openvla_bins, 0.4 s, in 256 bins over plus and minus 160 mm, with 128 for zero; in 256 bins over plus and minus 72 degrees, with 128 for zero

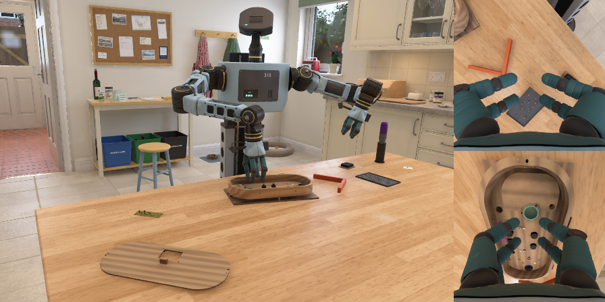R 101 91 1258, 6 96 26, -27 -24 93, 29, tips 19 -22 131, 19 23 131, -19 23 131, -19 -23 131. L 497 -58 1472, -36 88 32, 25 -24 94, 31, tips 19 23 109, 19 -23 109, -19 -23 109, -19 23 109. Base. Camera 1228, 2 -97 -25

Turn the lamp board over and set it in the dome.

129 113 124 128 128 128 68 128 128 128 128 128 128 128 128 128 128 128 128 128 128 128 128 128 128 70 128 128 128 128 128 128 128 128 128 128 128 128 128 128 128
